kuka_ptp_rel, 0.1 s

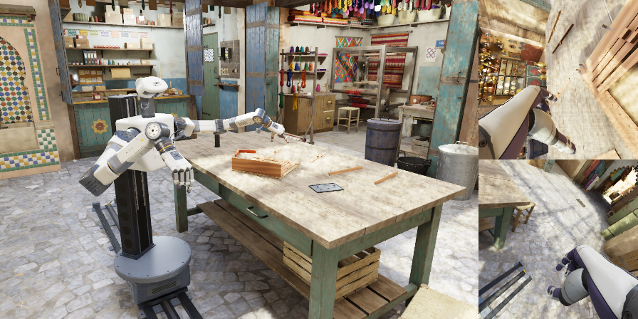R joints 58 64 -24 98 58 -96 29, 561 -460 183, 0 0 -100, 97 -26 0, 21, tips 15 22 125, 15 72 125, 7 43 75, -10 40 66, -21 39 59. L joints 62 71 -45 88 43 -75 -1, 595 595 133, 0 58 -82, -100 0 0, 63, tips 15 6 125, 15 -100 125, 6 -44 74, -10 -40 65, -21 -39 59. Torso joints 511. Base. Camera 1191 -1384 609, -39 88 -28, 91 41 -1

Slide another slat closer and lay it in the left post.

R: GRIP(20.7)
L: PTP_REL {A1 -0.53, A2 0.22, A3 0.30, A4 -0.35, A5 -0.97, A6 -0.36, A7 2.92}
L: GRIP(15.6)
L: SET_thumb({thumb_x 1.0, thumb_y -12.1, thumb_z -1.8})
L: SET_index({index_x 1.0, index_y 12.4, index_z -0.9})
L: SET_little({little_x 1.0, little_y 0.0, little_z -1.4})
